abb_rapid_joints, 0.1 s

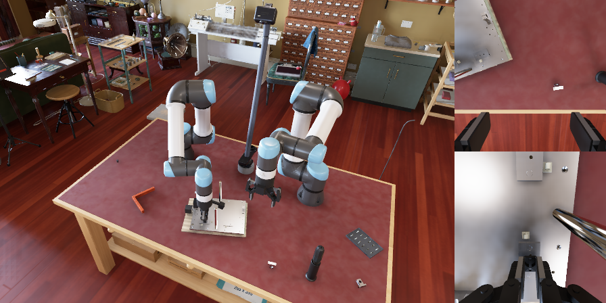R joints 29 25 105 129 90 99, 498 -17 61, 0 0 -100, 94 34 0, 12. L joints 4 -6 101 95 90 4, 498 259 313, 2 0 -100, 0 100 0, 85. Camera 1371 488 1252, -72 -33 -61, -42 91 2
T_ROB_R: MoveAbsJ [29.5,24.6,104.7,128.9,89.7,99.5], vmax, fine, tool0;
T_ROB_R: g_MoveTo 12.0;
T_ROB_L: MoveAbsJ [3.6,-5.8,100.5,94.7,90.0,3.6], vmax, fine, tool0;
T_ROB_L: g_MoveTo 85.4;

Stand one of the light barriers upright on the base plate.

T_ROB_R: MoveAbsJ [29.4,24.7,104.9,129.1,89.7,99.4], vmax, fine, tool0;
T_ROB_R: g_MoveTo 6.9;
